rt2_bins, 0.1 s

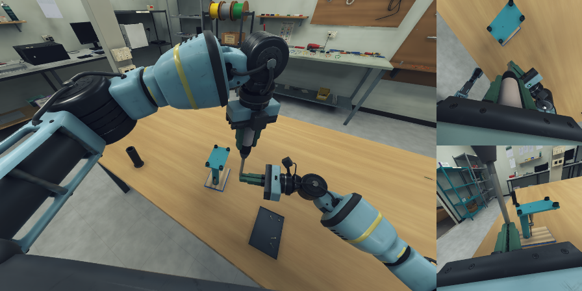R 478 -46 161, 17 97 -16, 98 -18 0, 3. L 479 -36 325, 0 0 -100, 37 -93 0, 32. Base. Camera 177 9 597, 72 8 -69, 11 -99 0

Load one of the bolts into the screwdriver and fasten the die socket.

0 128 128 128 128 128 128 227 128 128 128 128 128 128 204 128 128 128
